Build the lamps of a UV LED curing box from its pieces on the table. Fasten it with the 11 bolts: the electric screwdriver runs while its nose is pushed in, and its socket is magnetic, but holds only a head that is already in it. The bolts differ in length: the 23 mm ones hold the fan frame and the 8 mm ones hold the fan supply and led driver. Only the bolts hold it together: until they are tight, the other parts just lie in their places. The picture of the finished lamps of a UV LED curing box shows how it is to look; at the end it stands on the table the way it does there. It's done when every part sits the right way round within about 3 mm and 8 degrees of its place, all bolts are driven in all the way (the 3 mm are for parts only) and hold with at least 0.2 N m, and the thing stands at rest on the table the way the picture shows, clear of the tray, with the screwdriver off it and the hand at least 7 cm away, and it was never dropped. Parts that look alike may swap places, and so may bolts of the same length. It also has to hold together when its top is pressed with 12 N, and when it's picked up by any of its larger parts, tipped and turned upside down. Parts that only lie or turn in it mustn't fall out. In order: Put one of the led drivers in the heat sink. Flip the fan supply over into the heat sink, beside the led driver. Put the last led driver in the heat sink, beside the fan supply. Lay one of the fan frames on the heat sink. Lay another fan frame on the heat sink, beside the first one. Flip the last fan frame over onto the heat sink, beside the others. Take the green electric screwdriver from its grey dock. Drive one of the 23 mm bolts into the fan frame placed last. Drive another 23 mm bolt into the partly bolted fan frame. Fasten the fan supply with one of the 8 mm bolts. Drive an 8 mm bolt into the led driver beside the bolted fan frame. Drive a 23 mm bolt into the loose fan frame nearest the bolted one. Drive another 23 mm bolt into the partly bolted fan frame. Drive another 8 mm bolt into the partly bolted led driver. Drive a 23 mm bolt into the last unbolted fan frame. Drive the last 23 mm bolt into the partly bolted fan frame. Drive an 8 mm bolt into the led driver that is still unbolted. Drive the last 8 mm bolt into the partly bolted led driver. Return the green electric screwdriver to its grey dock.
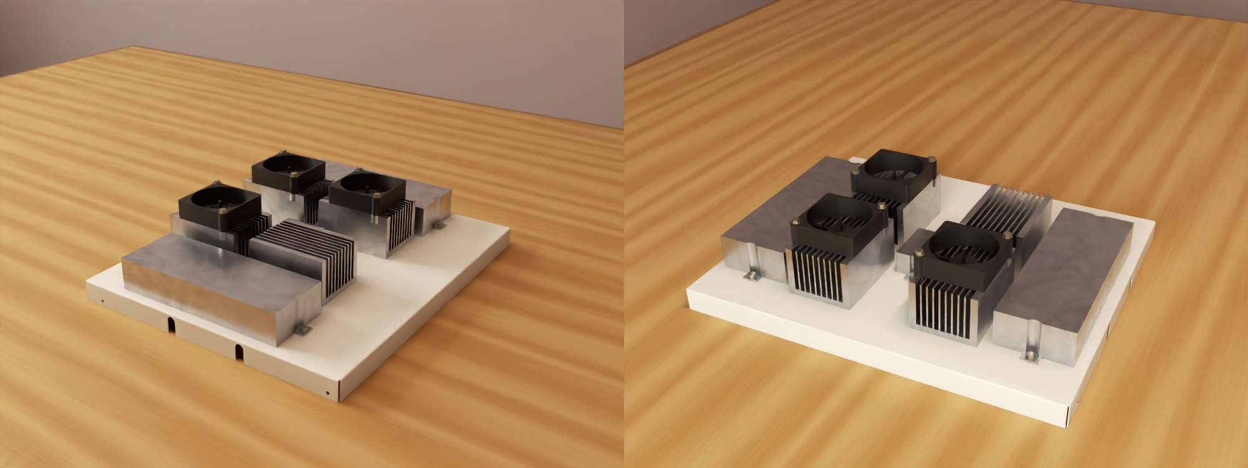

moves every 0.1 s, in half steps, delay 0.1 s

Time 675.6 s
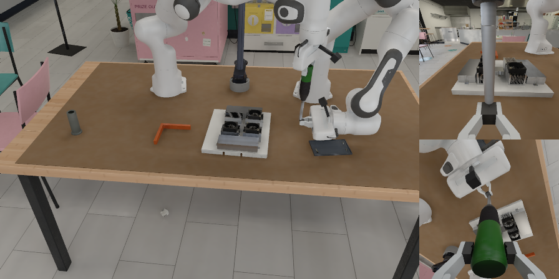C536 R582655565500600500443500418037e482603633 L580708566401501514514500599000e671609614

R502506499500462500500
R500504500500462500500
R500504500499464498500
R498502501500470500500
R500506500500480500500
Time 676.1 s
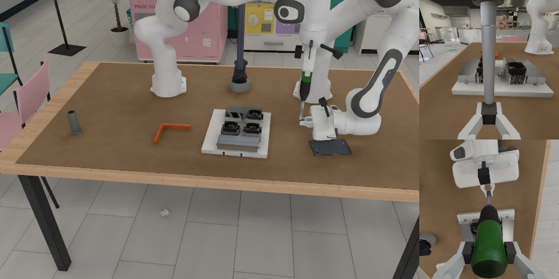C536 R582654565501600501475501403037e481604633 L580708566401501514514500599000e672609614

R500504500500488500500
hold
R500504500500498500500
hold
R500506500
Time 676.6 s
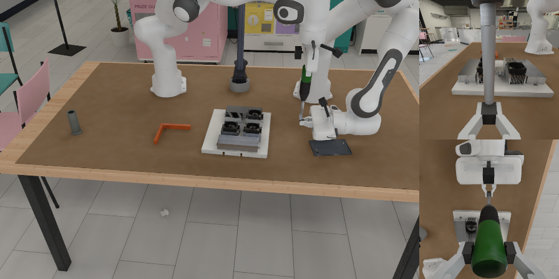C536 R582655566501600501486501401036e481604632 L580708566401501514514500599000e672609614

R500504500
hold
hold
L500498500
hold
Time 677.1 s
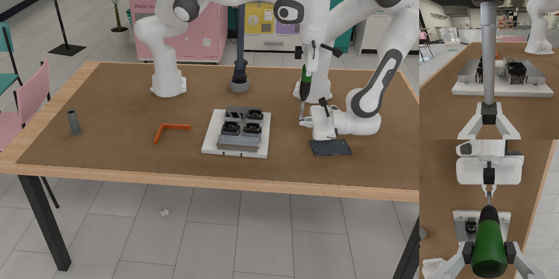C536 R582655565501600501486501401037e481604632 L580708566401501514514500599000e671609614

hold
hold
L500498500500500500514
hold
hold
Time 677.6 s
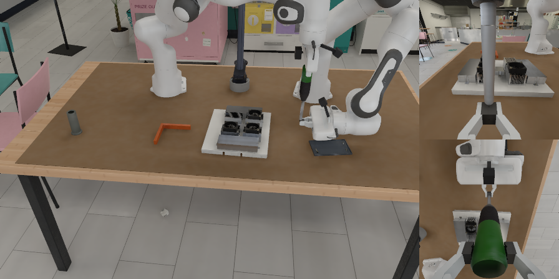C536 R582655565501600501486501401037e481604632 L580708566401501514514500599000e671609614

hold
hold
L502500499
hold
hold
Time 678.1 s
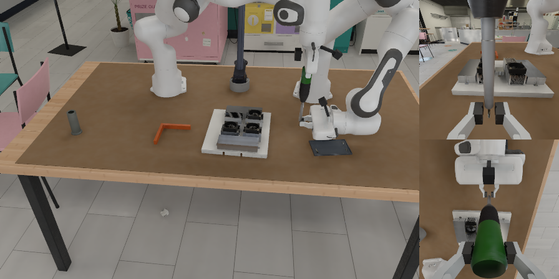C536 R582656565501600501486501401037e481604632 L580708566401501514514500599014e671609615

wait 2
R500494500 L502500499
R500492500 L506500498
R494488502 L514500498
R483486505 L524500497498500501500
R464484507 L530500495494500500500
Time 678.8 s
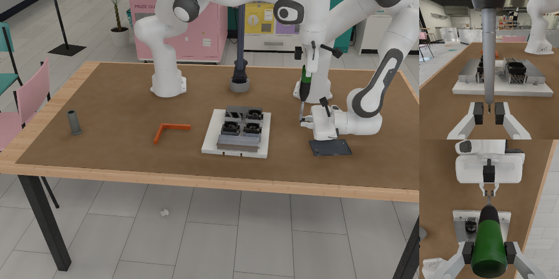C536 R581655566501600501486501401037e481604632 L581708566401501514514500599014e672609615

R443488511 L530500495485502498500
R421492516 L524502495477502494497
R408496520 L513504494471502494507
R400498521 L505504496467502494500
R395498520 L501504497464504492500
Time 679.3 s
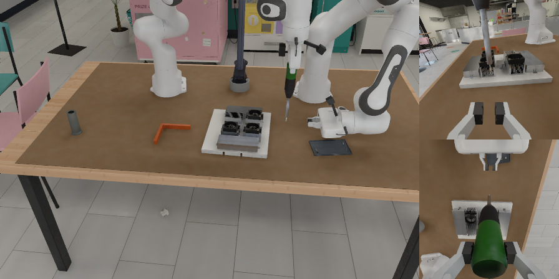C536 R566653569501600500486500401037e467589638 L588708564401506515515515598013e672607617

R394498522 L503502497462504491500
R392500523 L501502496462504493500e502490512
R392502523 L501504496464504492500
R396502522 L501504496464506492500
R398502521 L501502496464508492500
